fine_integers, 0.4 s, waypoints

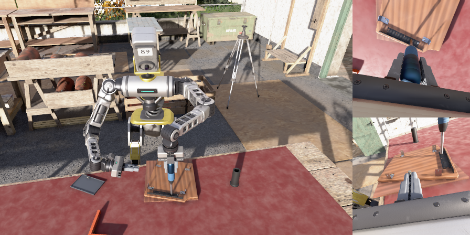R 445 -39 80, -3 98 -19, 100 3 0, 2. L 562 144 187, -1 1 -100, -2 100 1, 32. Base. Camera 1407 168 1005, -85 0 -53, 0 100 0
44506,-3870,7955,-13253,-13643,-10897,159,56238,14449,18738,362,-31327,-166,3240,0,0,0

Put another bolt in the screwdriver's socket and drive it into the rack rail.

44517,-3863,7944,-13256,-13642,-10895,0,56303,14422,18281,364,-31367,-146,2240,0,1,2
